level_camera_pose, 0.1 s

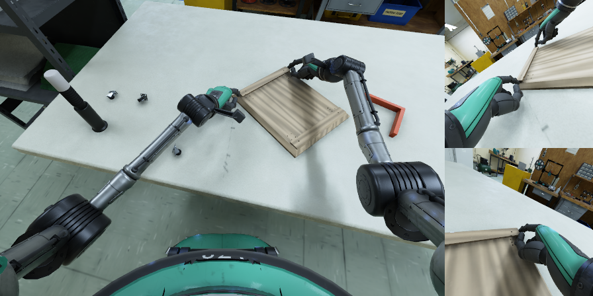R 266 489 570, -30 94 18, 7 -16 98, 0, tips 32 78 94, 29 110 121, 5 41 64, -10 38 58, -22 37 55. L 23 494 433, 23 95 23, -30 29 -91, 0, tips 32 -78 94, 29 -111 121, 5 -40 64, -10 -37 59, -22 -38 54. Base. Head 0 52. Camera 503, 0 87 50, 100 0 0
R567622393470594518507484598000t500500500i500500500m500500500r500500500l500500500 L506623358523595523470529409000t500500500i500500500m500500500r500500500l500500500 B500500500 E500500

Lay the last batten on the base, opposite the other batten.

Ri501499500m500499501 L505624358523595523470529409000i501499500l499500501
